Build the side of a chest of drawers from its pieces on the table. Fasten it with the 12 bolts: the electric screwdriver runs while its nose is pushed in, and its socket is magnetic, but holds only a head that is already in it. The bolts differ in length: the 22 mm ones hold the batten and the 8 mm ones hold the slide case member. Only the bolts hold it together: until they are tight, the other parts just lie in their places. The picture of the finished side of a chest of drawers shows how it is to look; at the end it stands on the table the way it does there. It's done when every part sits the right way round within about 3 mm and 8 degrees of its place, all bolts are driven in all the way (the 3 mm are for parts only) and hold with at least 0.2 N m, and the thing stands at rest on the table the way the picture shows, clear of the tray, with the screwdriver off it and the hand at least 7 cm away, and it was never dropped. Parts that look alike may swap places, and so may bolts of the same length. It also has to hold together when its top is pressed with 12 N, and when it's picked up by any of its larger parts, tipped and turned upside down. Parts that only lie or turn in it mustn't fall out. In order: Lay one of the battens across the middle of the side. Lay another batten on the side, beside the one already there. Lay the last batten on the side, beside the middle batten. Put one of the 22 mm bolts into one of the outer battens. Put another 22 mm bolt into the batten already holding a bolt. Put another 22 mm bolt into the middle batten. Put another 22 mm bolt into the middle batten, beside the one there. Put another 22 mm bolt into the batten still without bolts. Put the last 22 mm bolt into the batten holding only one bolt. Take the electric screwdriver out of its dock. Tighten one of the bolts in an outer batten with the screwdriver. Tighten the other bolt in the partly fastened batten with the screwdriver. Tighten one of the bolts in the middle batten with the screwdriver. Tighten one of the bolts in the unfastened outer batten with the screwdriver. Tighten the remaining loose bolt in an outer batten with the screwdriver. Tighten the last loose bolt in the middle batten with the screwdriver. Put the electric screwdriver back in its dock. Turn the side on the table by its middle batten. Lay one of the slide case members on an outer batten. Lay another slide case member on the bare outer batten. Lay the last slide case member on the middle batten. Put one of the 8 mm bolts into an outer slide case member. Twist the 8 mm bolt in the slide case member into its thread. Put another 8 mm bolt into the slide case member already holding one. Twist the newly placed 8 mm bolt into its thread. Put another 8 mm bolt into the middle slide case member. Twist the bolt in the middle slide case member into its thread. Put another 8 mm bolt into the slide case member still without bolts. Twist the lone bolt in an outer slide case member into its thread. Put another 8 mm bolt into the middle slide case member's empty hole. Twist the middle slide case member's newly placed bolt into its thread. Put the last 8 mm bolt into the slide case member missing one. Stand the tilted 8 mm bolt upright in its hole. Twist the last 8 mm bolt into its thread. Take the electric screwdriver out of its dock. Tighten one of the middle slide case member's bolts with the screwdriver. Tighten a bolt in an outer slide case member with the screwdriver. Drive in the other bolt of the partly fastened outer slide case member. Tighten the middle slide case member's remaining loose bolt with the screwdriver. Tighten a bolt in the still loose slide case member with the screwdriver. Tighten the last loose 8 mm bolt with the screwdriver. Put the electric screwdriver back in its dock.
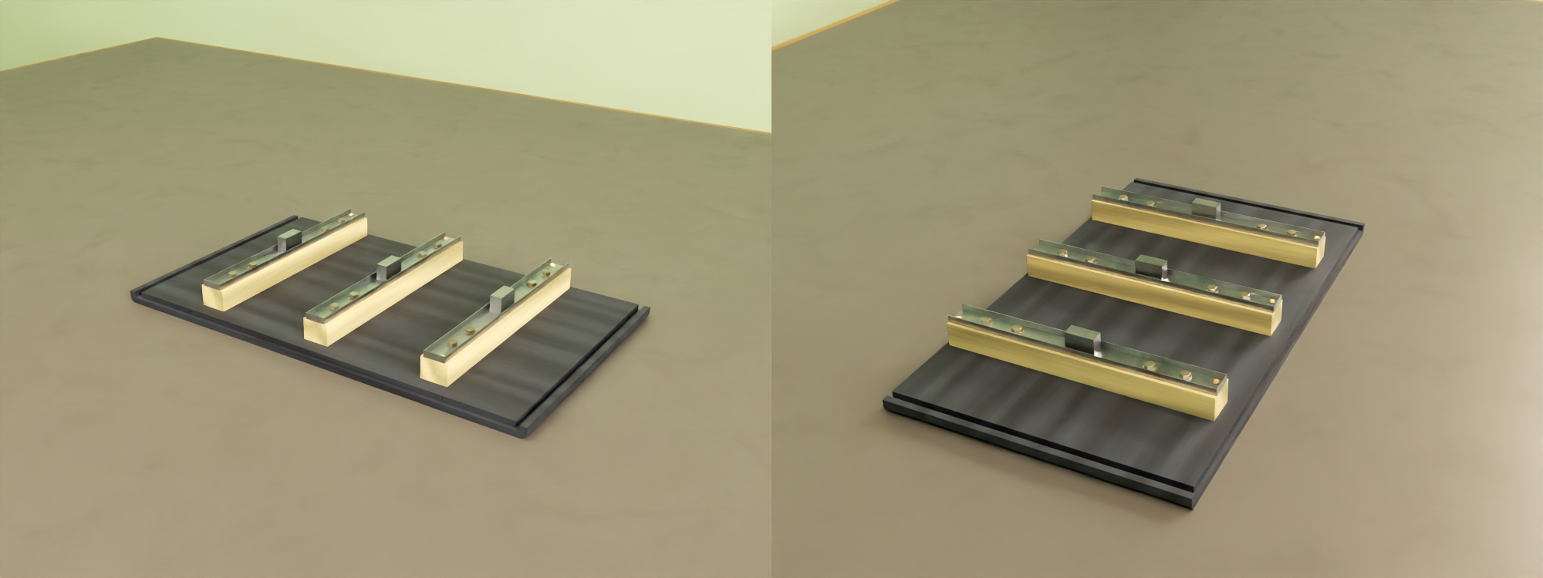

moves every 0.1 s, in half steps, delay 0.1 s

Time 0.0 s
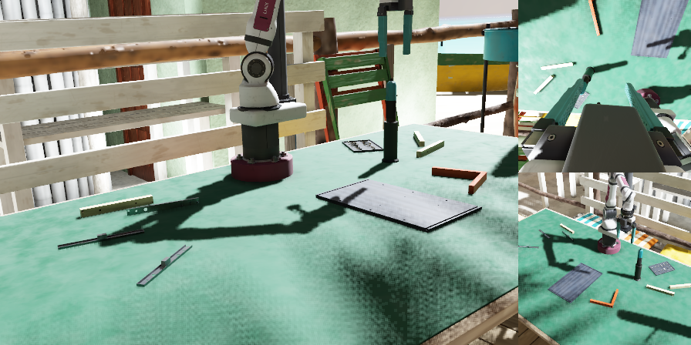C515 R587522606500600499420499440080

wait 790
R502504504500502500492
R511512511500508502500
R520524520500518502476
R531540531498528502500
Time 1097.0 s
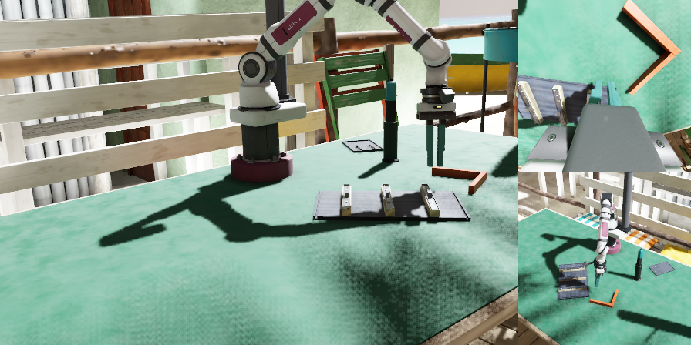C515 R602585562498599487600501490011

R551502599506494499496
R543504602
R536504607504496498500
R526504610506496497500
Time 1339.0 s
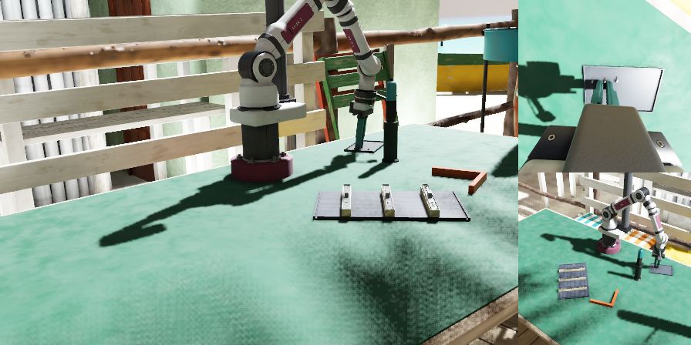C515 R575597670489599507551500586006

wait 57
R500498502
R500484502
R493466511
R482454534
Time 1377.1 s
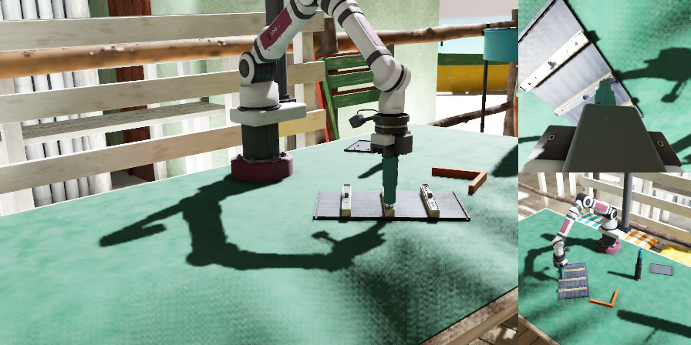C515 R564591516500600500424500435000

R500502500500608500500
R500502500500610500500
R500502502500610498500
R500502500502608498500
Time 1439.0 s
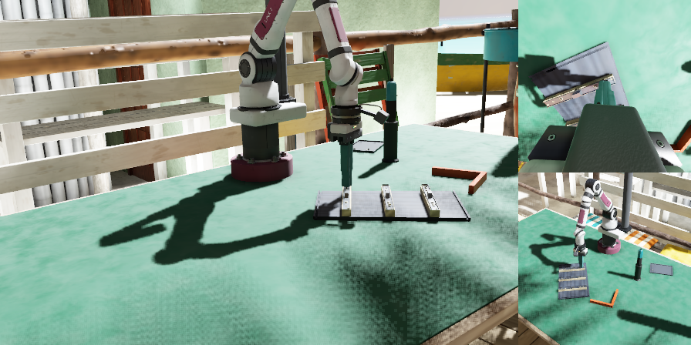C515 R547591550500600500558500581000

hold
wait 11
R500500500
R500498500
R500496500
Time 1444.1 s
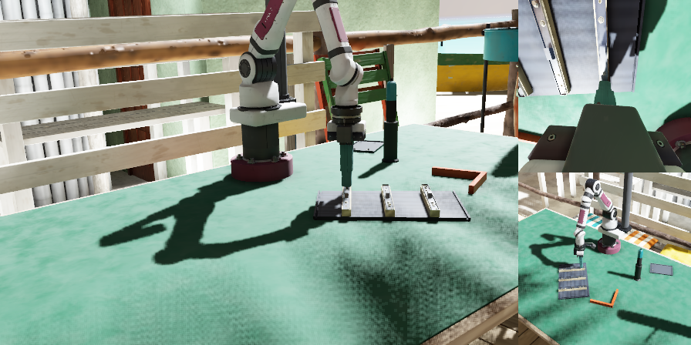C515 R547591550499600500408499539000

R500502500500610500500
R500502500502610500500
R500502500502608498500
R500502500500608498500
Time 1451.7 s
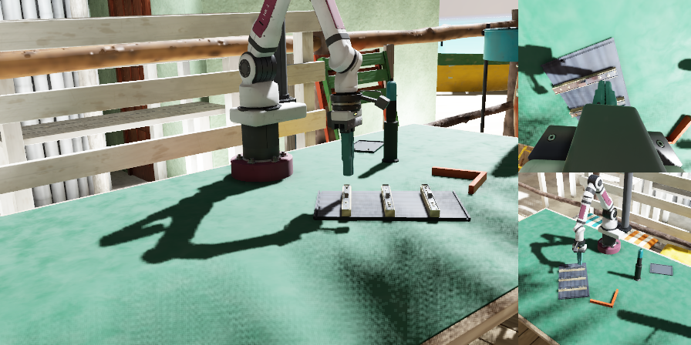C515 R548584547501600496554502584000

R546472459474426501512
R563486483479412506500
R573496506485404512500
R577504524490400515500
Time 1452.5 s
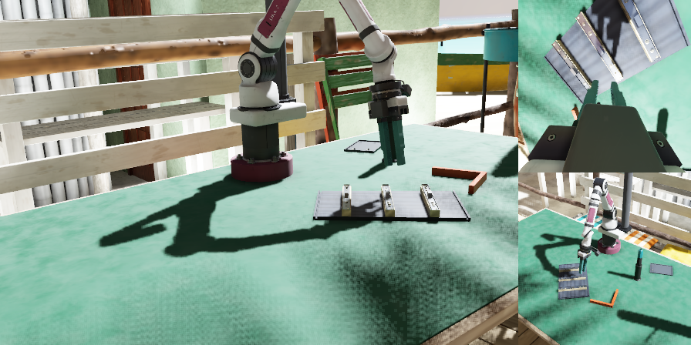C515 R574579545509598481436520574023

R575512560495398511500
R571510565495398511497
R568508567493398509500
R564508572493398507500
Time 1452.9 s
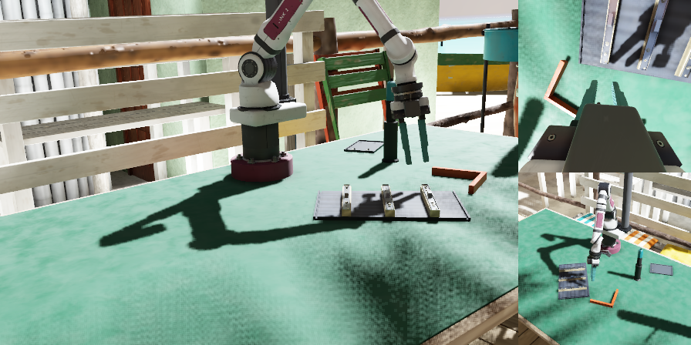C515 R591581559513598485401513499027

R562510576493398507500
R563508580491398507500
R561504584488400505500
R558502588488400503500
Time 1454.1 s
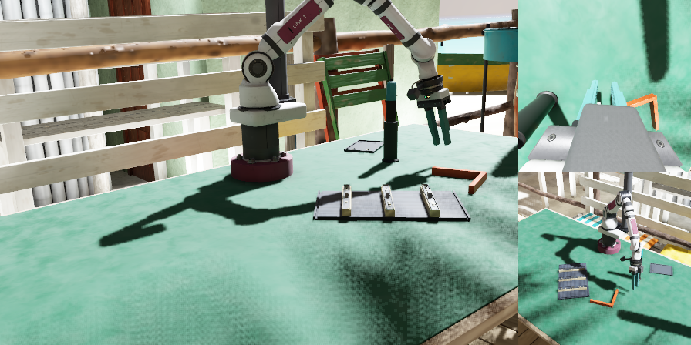C515 R622584615523597498564483425024

R512506607483400496500
R503508606483398494500
R495510603483398494500
R478510599481400496500
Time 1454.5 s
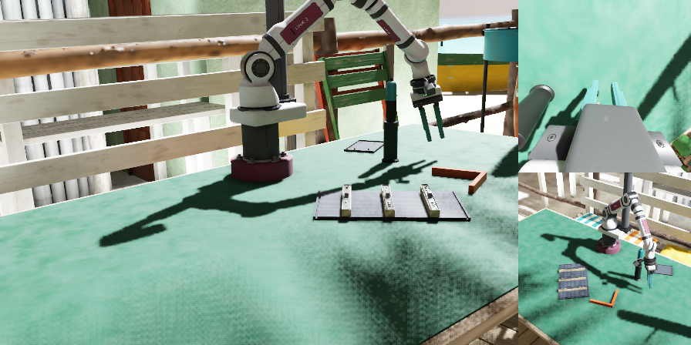C515 R624585637526597503596475491024

R462508593479402496500
R436508579480406500500
R414508563478414504500
R400508541479428508500
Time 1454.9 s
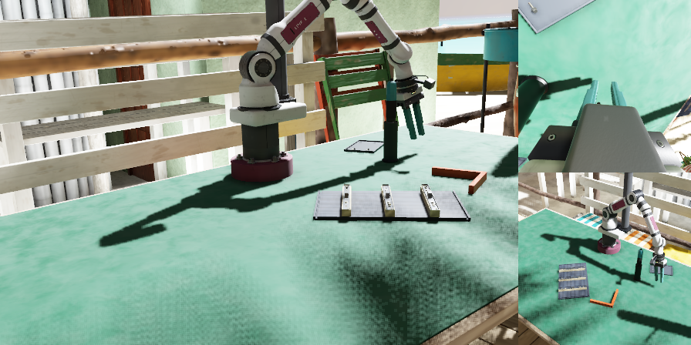C515 R614587655524597505577478560024

R392508522481444512500
R390508508485454514500
R392510504486458516500
R412514503487468513500
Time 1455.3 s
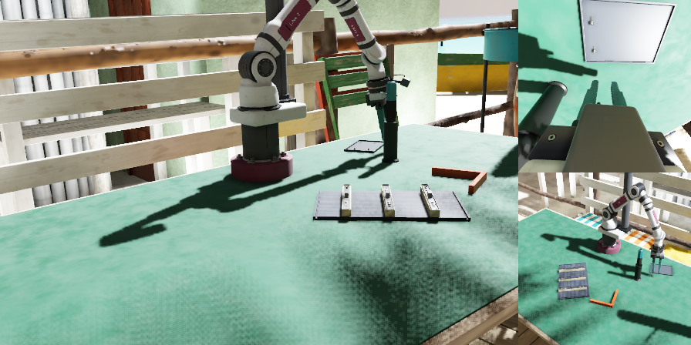C515 R592588659516599500547492588024

R434520503491478511500
R462526500497488508500
R486528500
R498518498500500502500
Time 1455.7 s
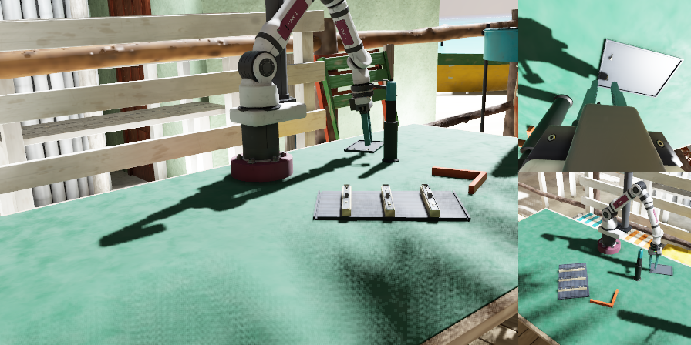C515 R580593660510599497534500594024

hold
hold
hold
hold
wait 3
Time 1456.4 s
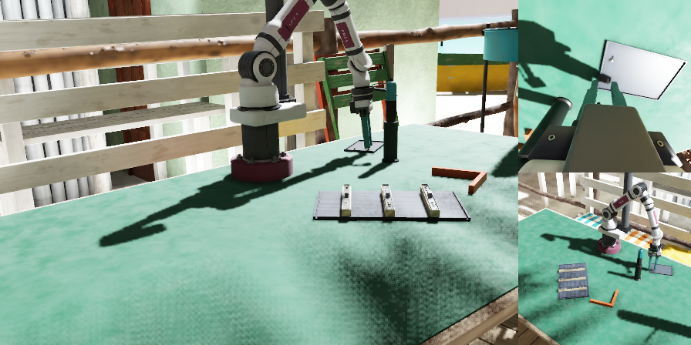C515 R580594660510599497534500594024

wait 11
R500500500500500500476
R500502500
R500504500
R502504500
R502504500
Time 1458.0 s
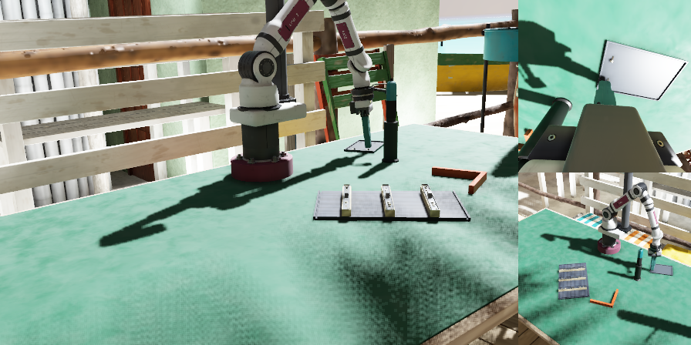C515 R580594660510599497534500594000

R500504500
R500504502
R500504500
R498504500
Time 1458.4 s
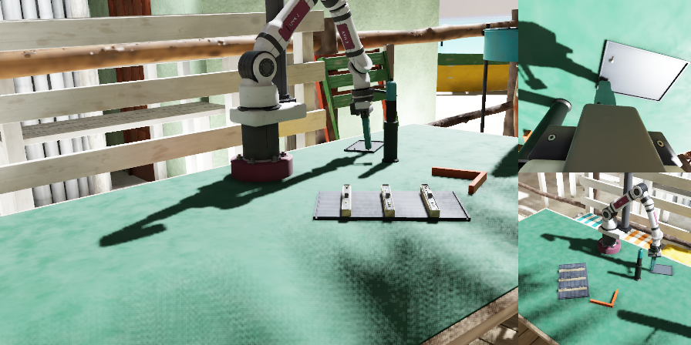C515 R581595660510599497534500594000

R498504498
hold
hold
hold
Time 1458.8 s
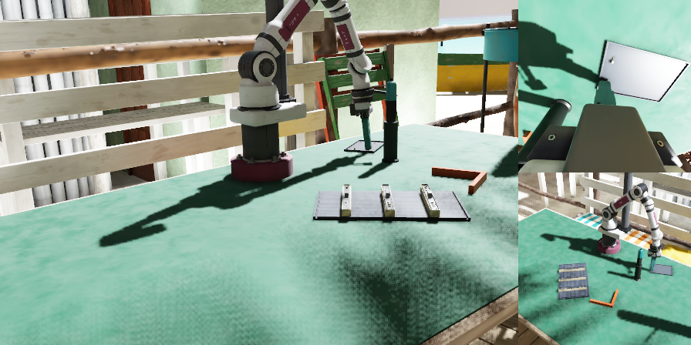C515 R580596660510599497534500594000

R500502500
hold
hold
hold
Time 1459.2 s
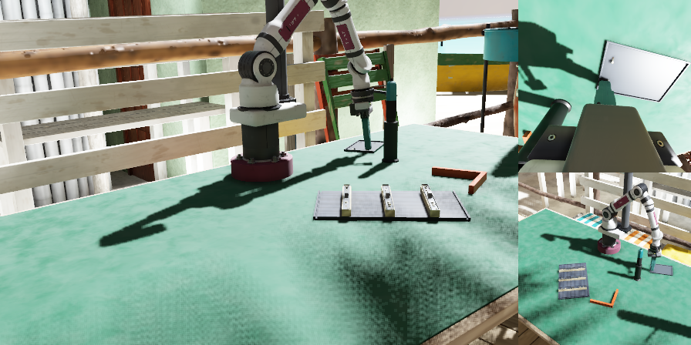C515 R580596660510599497534500594000

hold
hold
hold
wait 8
R500502502
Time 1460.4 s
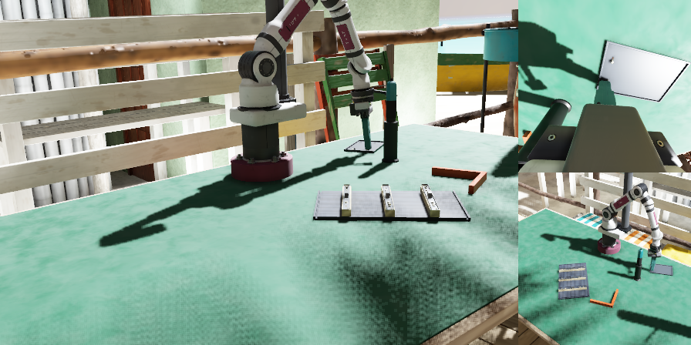C515 R580596660510599497534500594000

R502502504
hold
hold
R500500500
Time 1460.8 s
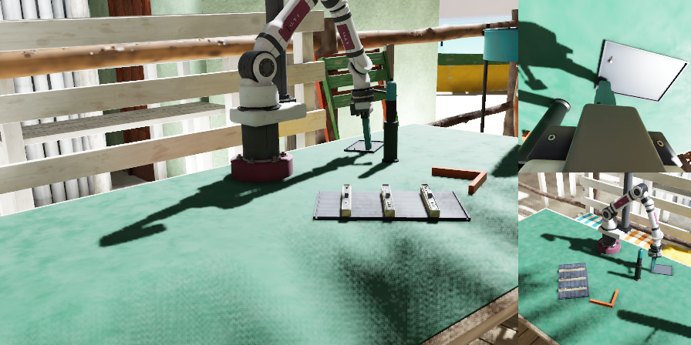C515 R581596660510599497534500594000

R500496500500500500514
R502494500500500504511
R504494502503498510500
R504498502506498517500
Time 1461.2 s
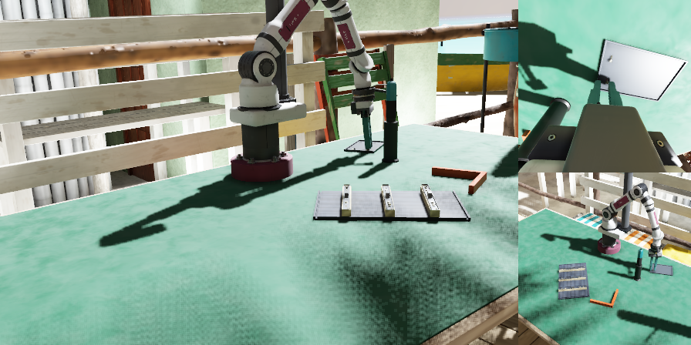C515 R581595660508600497534500594011

R506502503506496521500
R506504503508496521500
R504502504508496521500
R502500502506498515500
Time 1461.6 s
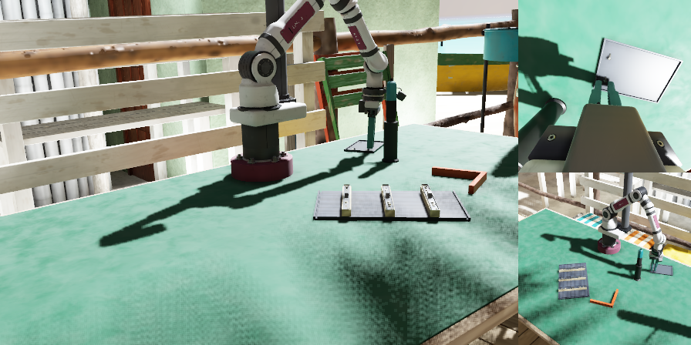C515 R582595661494600502532500595011

R502500500
hold
hold
hold
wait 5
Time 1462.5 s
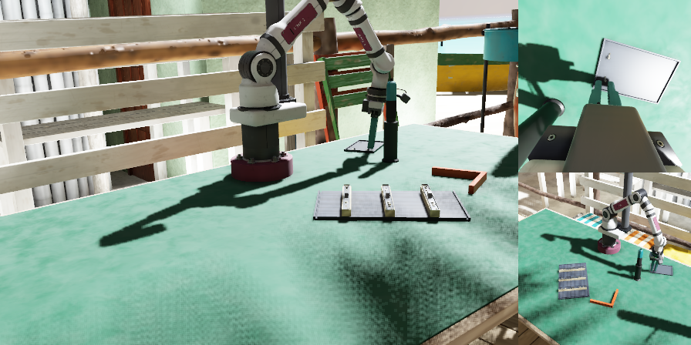C515 R582595661488599504531500595011

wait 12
R500500500500500500503
hold
R500502500
R500502500500500500496
hold
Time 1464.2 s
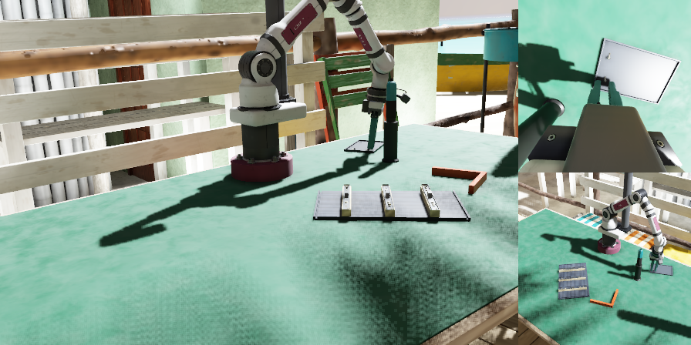C515 R582595661488599504531500595014

hold
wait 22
R498502500
R498506500
R500510500
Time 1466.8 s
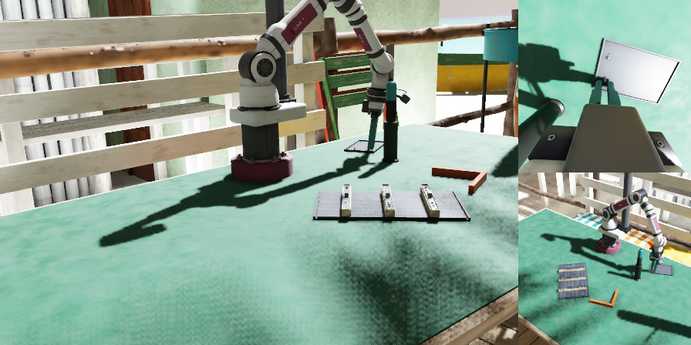C515 R582595661488599504531500595010

R500510500
R500506500
hold
R500502500
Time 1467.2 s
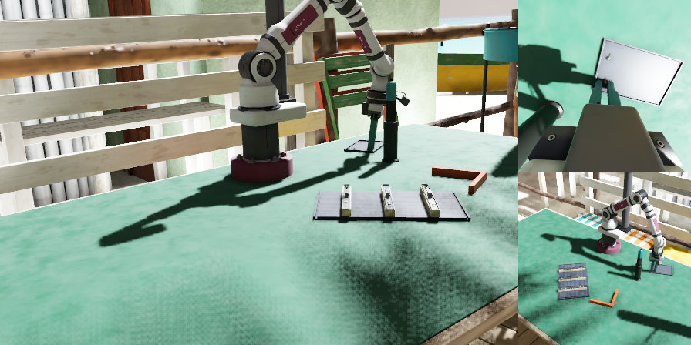C515 R582597661488599504531500595010

hold
hold
hold
hold
hold
hold
hold
hold
hold
hold
hold
hold
hold
hold
hold
R500502500500500500490
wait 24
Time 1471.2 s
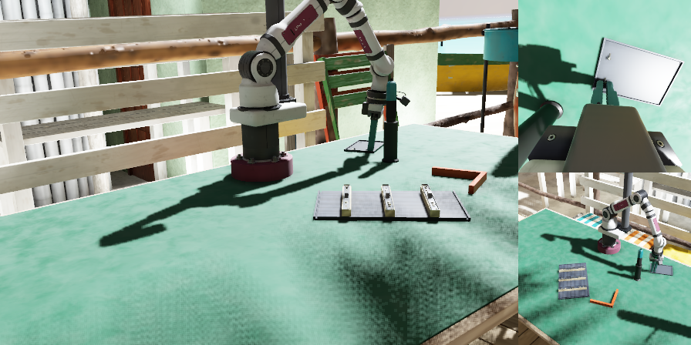C515 R582597661488599504531500595006

hold
hold
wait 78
R500498500
R502484500
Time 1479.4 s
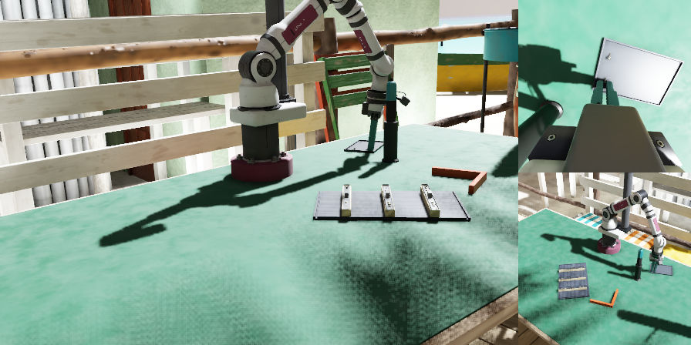C515 R582597661488599504531500595006

R510468499502506500500
R536458500506520501500
R562458499510536503500
R582466493512552503500
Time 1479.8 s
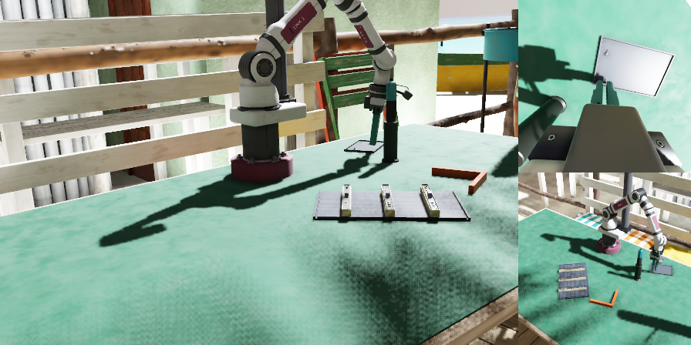C515 R584592661488599506534499594006

R588474478515566504500
R581478451517582508500
R567480428517594512500
R552484418518596516500
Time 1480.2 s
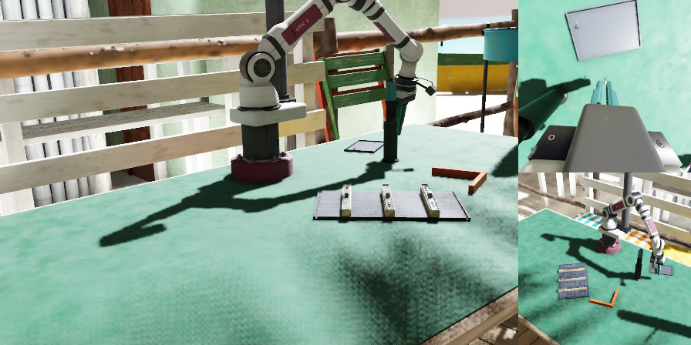C515 R603585656490597523576493565006

R539488413516596520500
R529490410517596526500
R520492409519594528500
R513496412521592528500
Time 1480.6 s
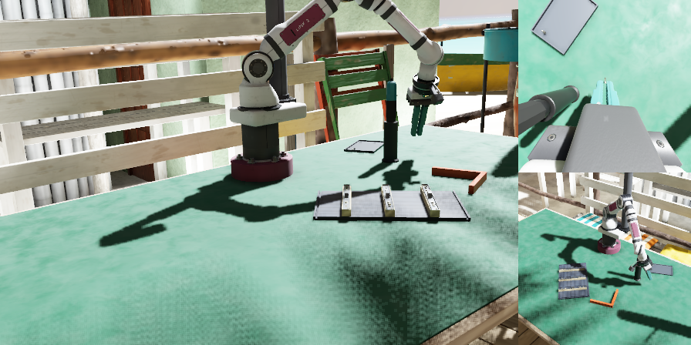C515 R611582640498592538600500507006

R503500415523592530500
R493502420525590529500
R488502423527590529500
R480504426529588531500
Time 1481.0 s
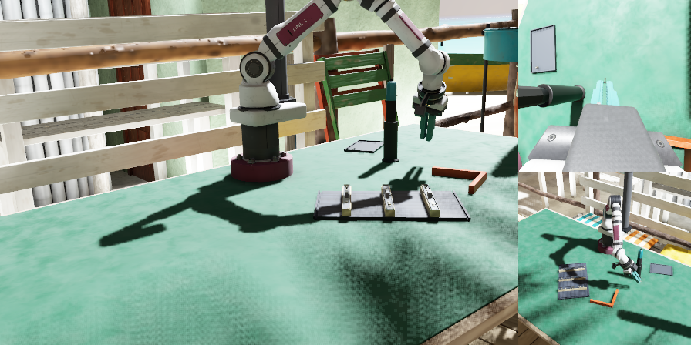C515 R613581620512584553573528438006

R474506428533586531500
R470508429539586530500
R466510429541584530500
R462508430545582529500
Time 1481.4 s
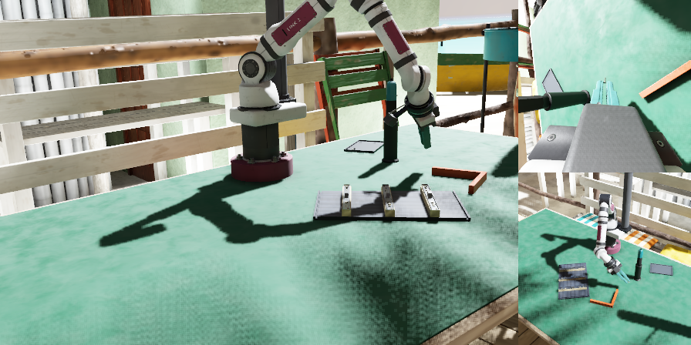C515 R608582605532574559514558420006

R462506430547582529500
R464504431549580529500
R464502431551580529500
R464502429553578526500
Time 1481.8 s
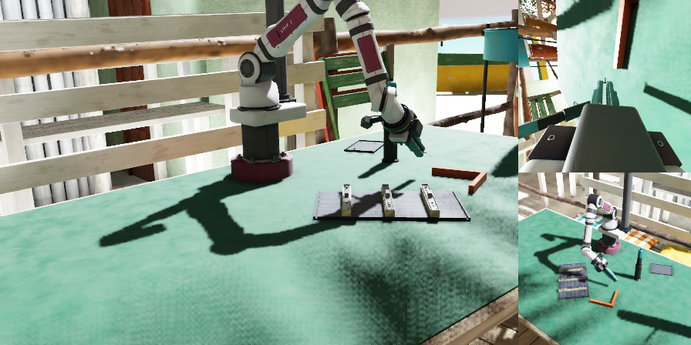C515 R600583589554562557457578455006

R466500431555578524500
R467498433556578520500
R464496431558578514500
R460496430559578510500
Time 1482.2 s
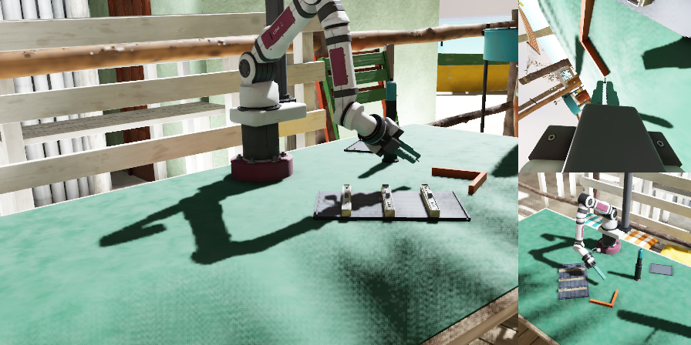C515 R594583576571554545435575512006

R458496430563576505500
R458496430566574499500
R455498432568570495500
R445502438566568497500
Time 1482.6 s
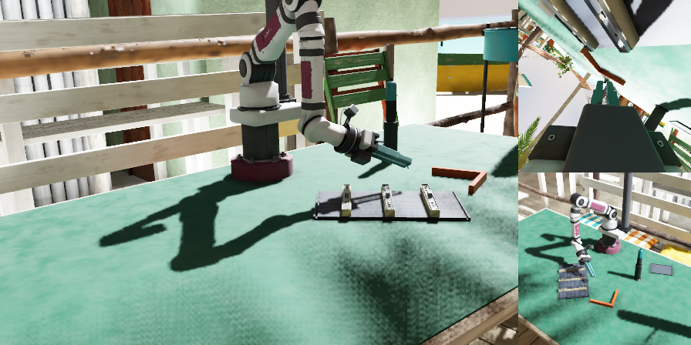C515 R585582561588543521457550575006

R442508446560564500500
R452516461544552501500
R465524478528534501500
R481526490512516501500
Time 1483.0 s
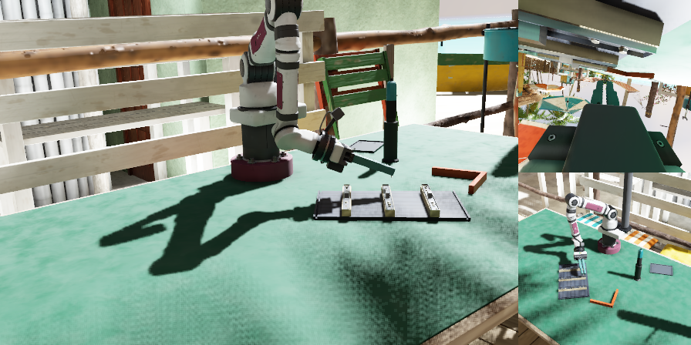C515 R573583548593537495502508600006

R494524499
R500514502500500502500
hold
hold
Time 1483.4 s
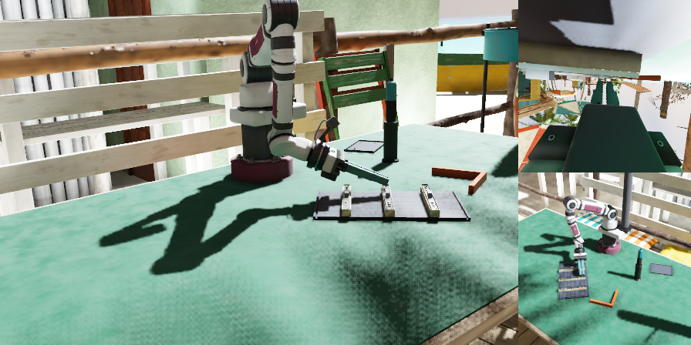C515 R570588546592538488513499599006

hold
hold
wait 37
R500504498
R500506498
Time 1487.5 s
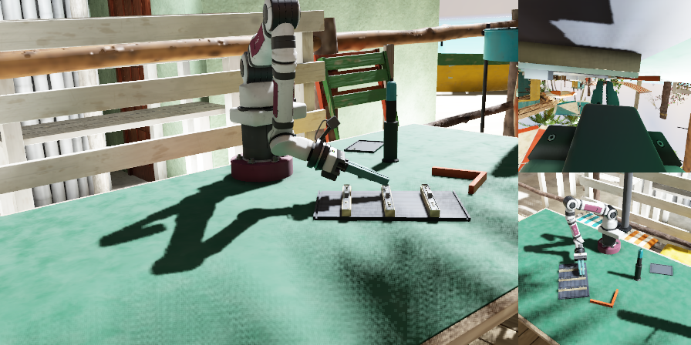C515 R570588546591539488513499599006

R500506500
hold
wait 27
R500502500
R500504500
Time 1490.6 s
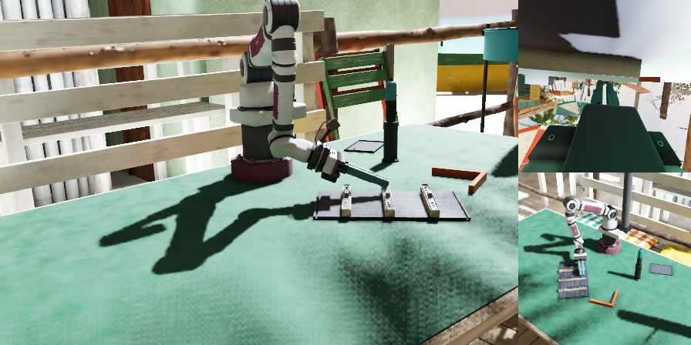C515 R570589546591539488513499599006

R500506500
hold
hold
hold
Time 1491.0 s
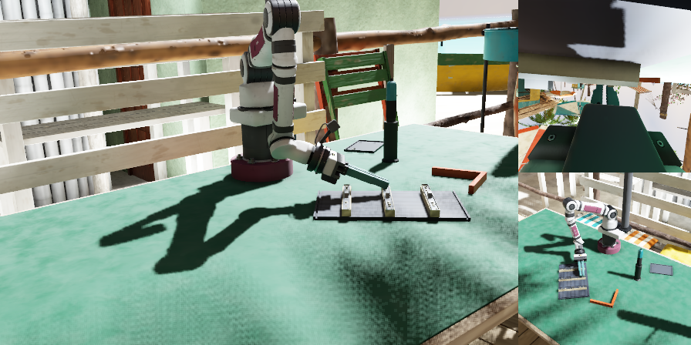C515 R570590546592539488513499599006

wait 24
R500500500500500500514
R500500500500500500504
hold
hold
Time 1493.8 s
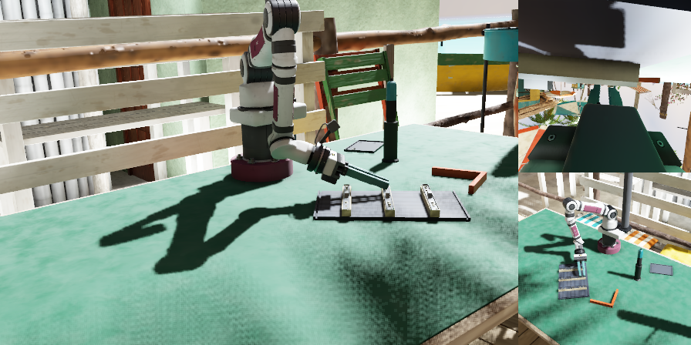C515 R570590546592538488513499599014

R500500498
hold
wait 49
R500494500
R500490500498498500500
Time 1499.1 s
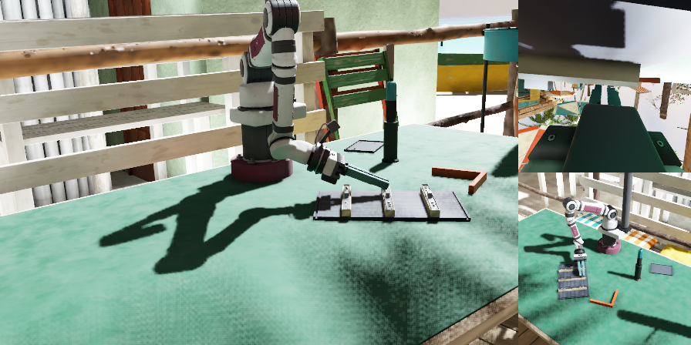C515 R570590546591539488513499599010

R500486502490494503500
R500486502481484506500
R500490500463468508500
R500496498445454510500
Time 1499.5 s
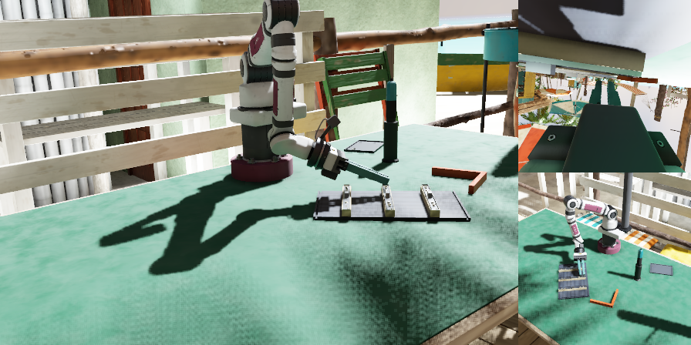C515 R570587546591540490508507599010

R500498500435444509500
R500500500430438507500
R500500500428434506500
R500500500426434504500
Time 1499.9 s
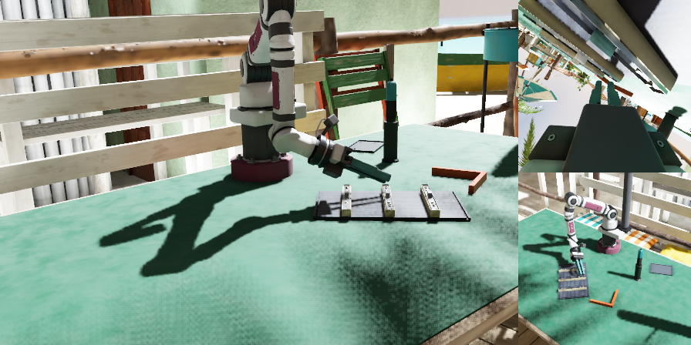C515 R570587546589545506469549581010

R500500500428434502500
R498500500430434500500
R498500498432432499500
R500500500432430501500
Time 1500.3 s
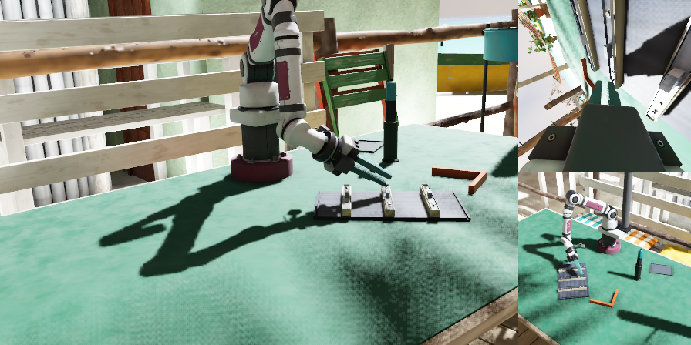C515 R569587546581554522442579522010

R500500500434428501500
R500500500436426499500
R500500498439424498500
R500500498441424498500
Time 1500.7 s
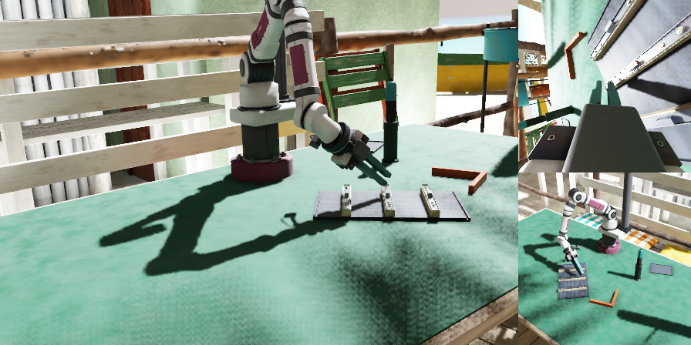C515 R569587546568566532447575460010

R500500500443422496500
R500500502445420496500
R502500500447418498500
R502500500450416499500
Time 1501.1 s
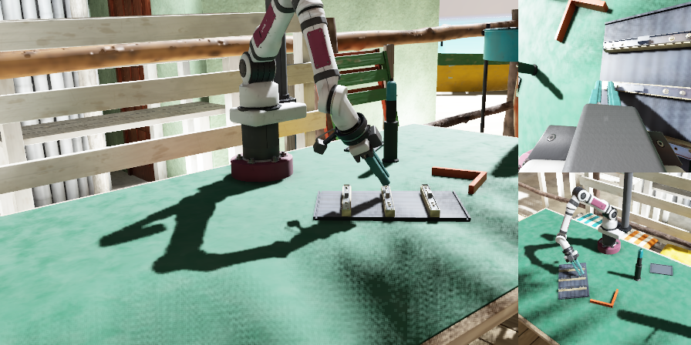C515 R569587546548580535495542409010

R500502502454416499500
R500502502456414499500
R500500502460412498500
R500500502462412500500
